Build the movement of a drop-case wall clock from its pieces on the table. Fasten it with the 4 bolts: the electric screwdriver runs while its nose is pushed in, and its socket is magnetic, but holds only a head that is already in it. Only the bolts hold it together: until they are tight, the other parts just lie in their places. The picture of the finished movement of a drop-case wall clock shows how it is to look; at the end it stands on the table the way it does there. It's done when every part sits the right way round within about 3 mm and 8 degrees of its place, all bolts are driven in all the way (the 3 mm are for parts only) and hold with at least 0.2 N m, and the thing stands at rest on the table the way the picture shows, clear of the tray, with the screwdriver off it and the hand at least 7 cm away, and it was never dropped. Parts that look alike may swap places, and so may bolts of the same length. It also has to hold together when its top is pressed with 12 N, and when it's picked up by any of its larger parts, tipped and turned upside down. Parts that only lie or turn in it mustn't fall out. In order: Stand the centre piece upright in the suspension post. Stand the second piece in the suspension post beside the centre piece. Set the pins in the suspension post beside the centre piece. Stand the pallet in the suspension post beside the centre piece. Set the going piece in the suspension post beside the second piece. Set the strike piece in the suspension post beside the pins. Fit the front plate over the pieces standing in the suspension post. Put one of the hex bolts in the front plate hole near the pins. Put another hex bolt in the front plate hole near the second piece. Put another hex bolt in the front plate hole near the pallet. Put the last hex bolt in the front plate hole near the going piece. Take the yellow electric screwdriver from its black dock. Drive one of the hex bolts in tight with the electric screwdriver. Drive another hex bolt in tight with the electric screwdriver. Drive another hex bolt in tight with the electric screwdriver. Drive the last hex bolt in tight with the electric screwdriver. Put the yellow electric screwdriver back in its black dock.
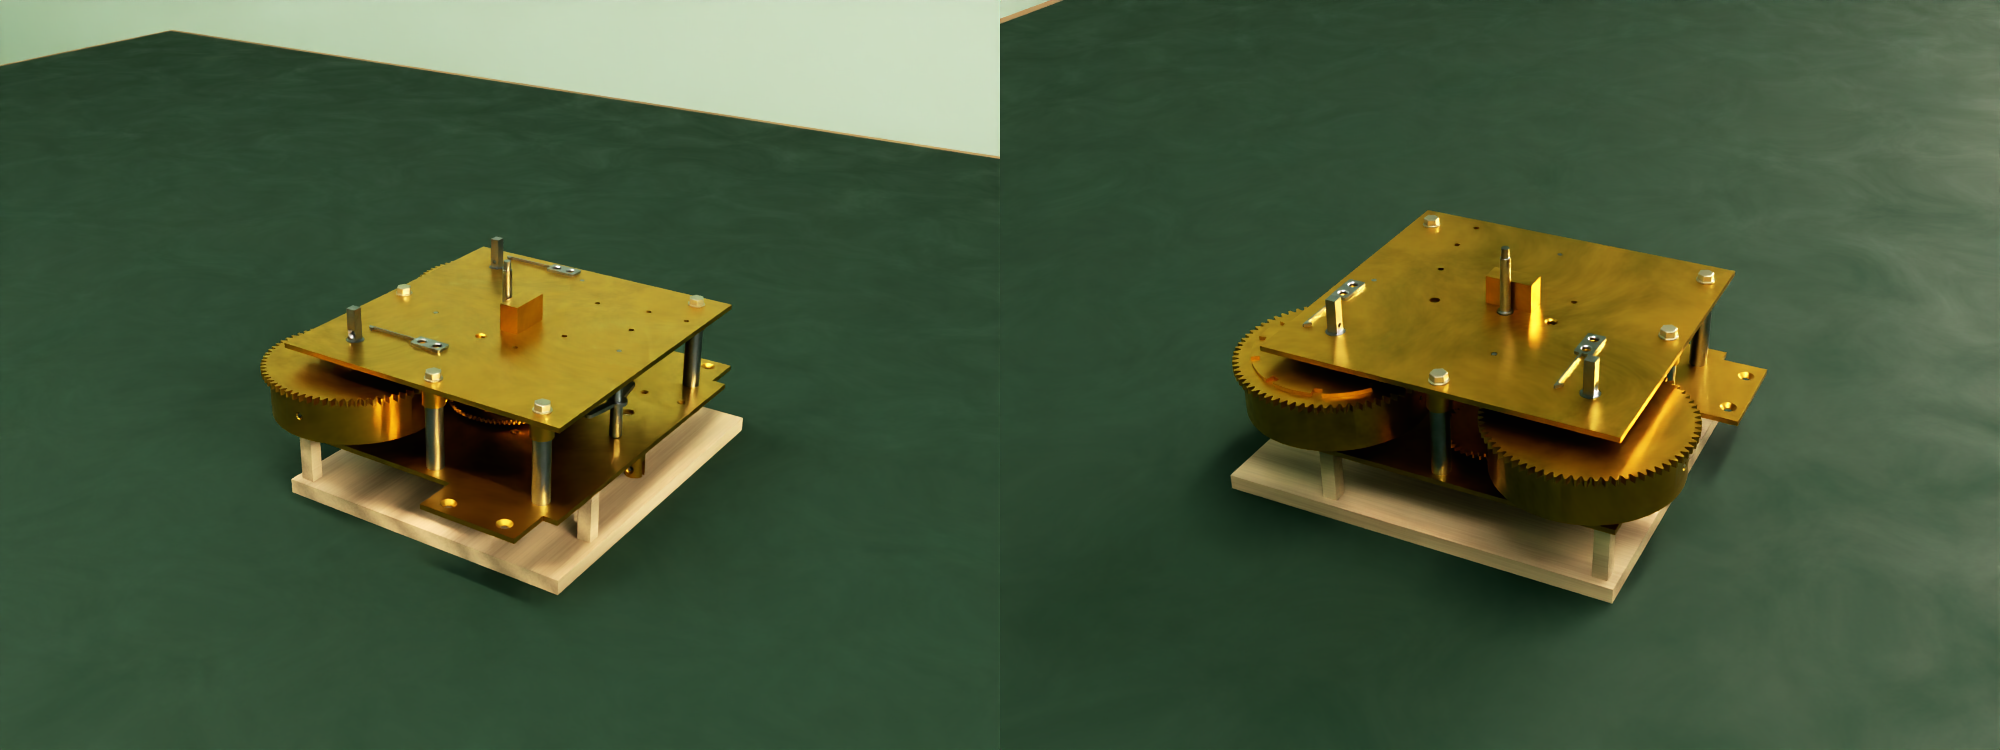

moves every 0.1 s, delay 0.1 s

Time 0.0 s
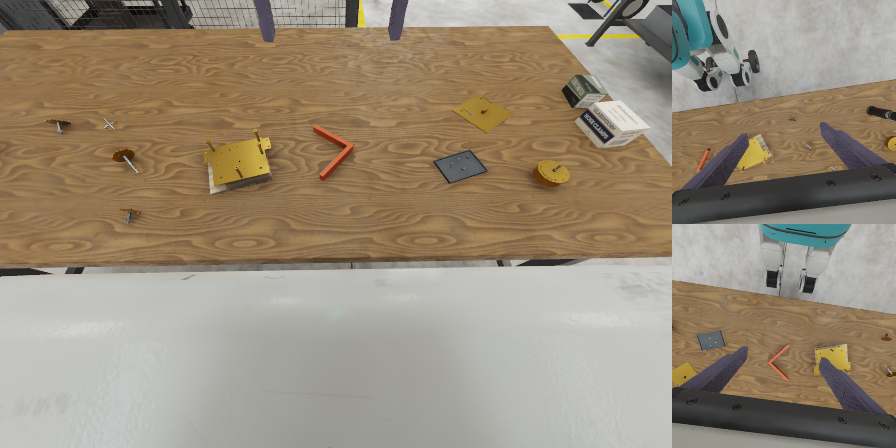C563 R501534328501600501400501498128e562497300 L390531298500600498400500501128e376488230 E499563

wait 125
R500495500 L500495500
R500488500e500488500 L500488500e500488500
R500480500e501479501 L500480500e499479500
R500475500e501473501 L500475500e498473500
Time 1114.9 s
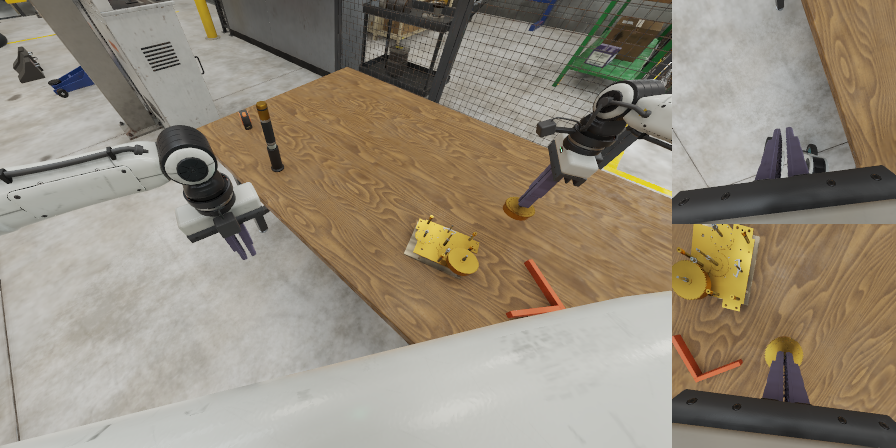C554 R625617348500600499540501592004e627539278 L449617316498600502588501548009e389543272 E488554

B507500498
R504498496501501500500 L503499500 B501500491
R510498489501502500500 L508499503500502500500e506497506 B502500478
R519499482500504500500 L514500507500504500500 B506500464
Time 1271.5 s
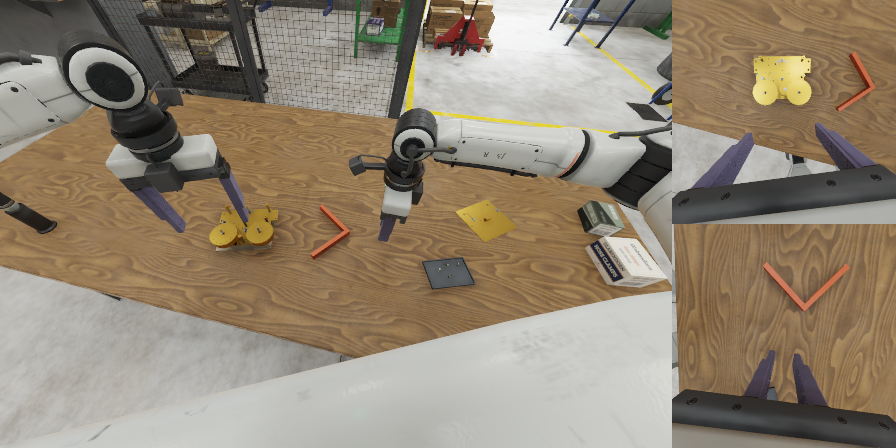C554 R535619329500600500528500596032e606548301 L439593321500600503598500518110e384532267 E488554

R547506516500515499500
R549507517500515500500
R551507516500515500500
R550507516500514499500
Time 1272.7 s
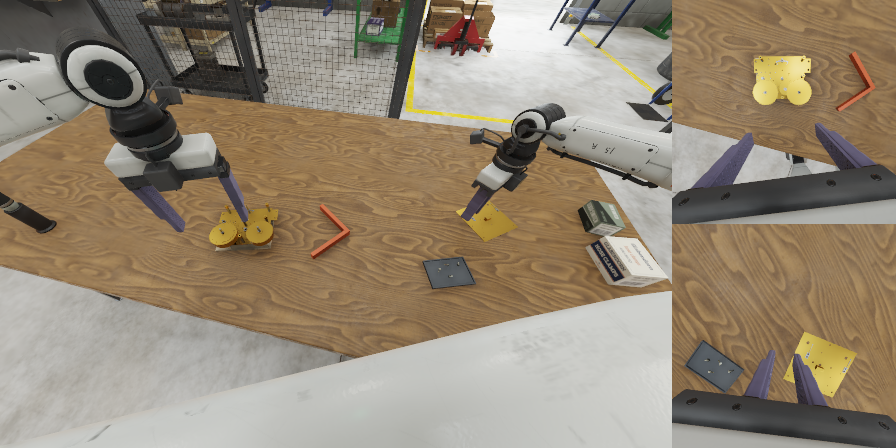C554 R597627350500600499583501556032e623544283 L439592321499600503598500518110e384532267 E488554

R535508512501511499500
R528510509501509499500
R521511506500506499500
R512509504500503499500
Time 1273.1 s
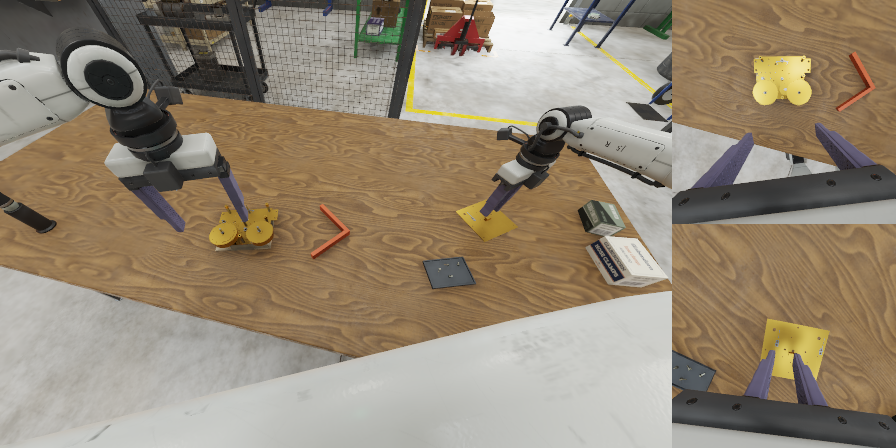C554 R612631355500600498591501542032e621546285 L439593321499600503598500518110e384532267 E488554

R505507501501502500500
R502505500
hold
hold
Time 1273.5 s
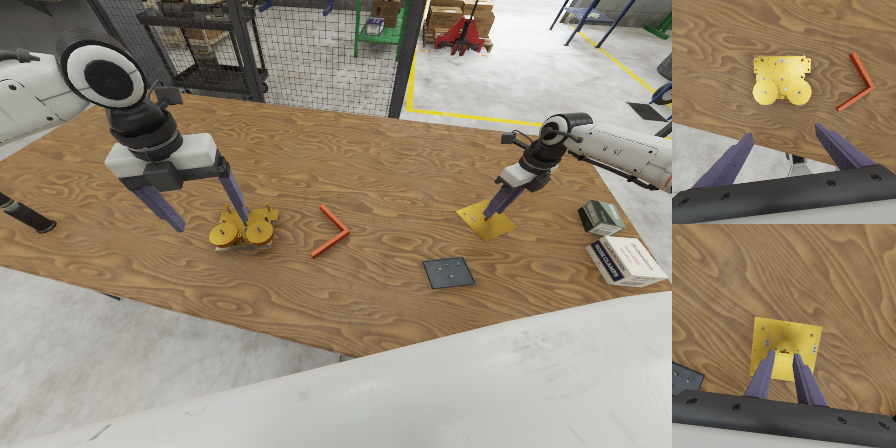C554 R614634356500600499592501540032e621547285 L439593321499600503598500518110e384532267 E488554

hold
hold
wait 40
R500501499
R500504499
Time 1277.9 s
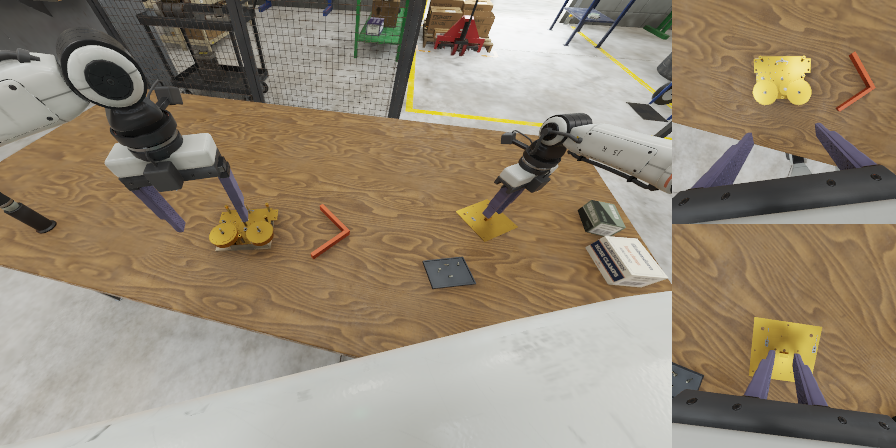C554 R614634356500600499592501540032e621547285 L439593321499600503598500518110e384532267 E488554

R500508499
R500511499
R500512499
R500511499
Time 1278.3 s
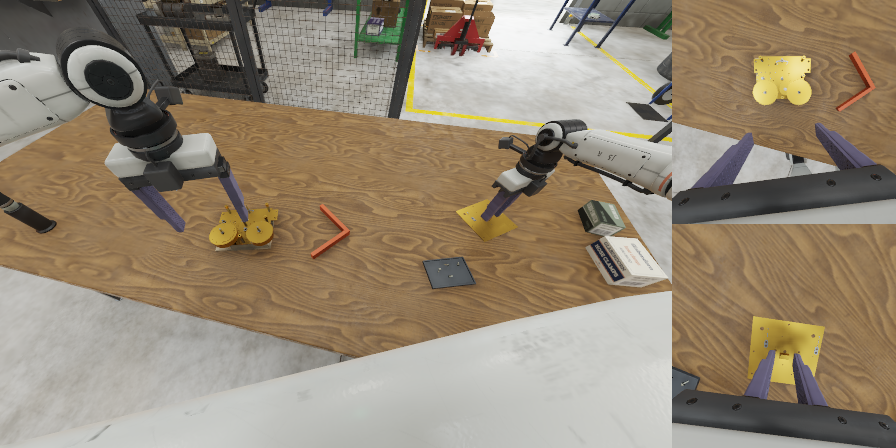C554 R614638355500600499592501540032e621548286 L439593321499600503598500518110e384532267 E488554

R501509500
R501506500500500499500
R501503499
hold
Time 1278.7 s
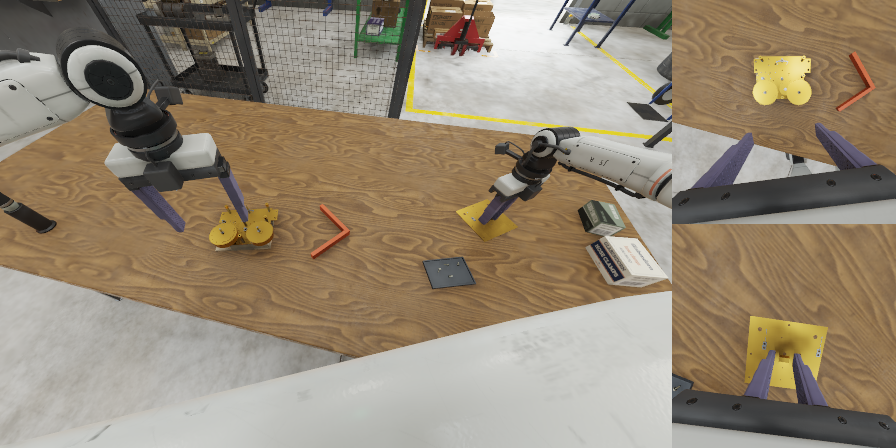C554 R614641355501600499592500540032e620549286 L439593321499600503598500518110e384532267 E488554

hold
R500500500500500500468
hold
hold
hold
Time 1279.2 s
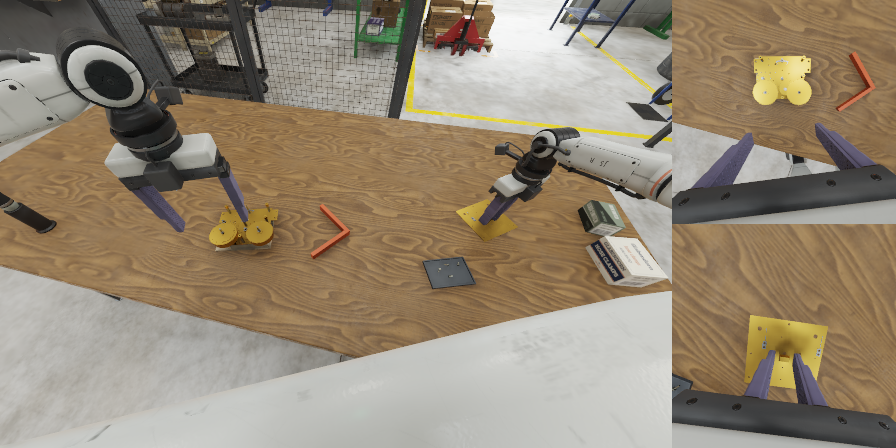C554 R614641355501600499592500540018e620549286 L439593321499600503598500518110e384532267 E488554

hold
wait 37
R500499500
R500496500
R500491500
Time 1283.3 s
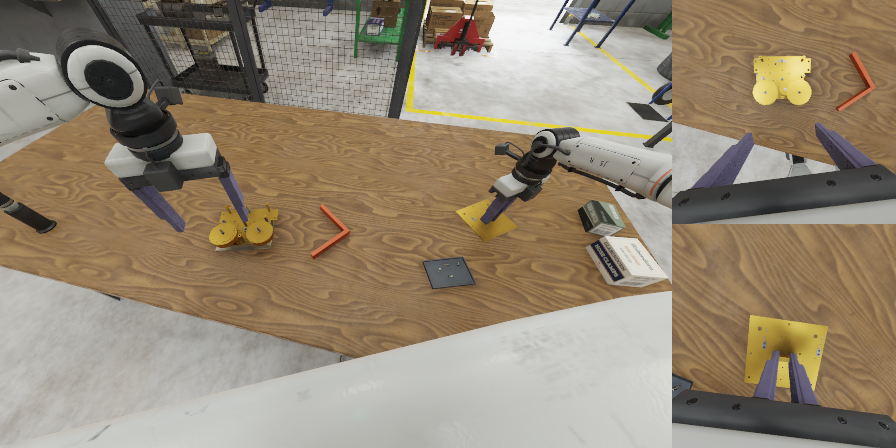C554 R614641355501600499592500540018e620549286 L439593321499600503598500518110e384532267 E488554

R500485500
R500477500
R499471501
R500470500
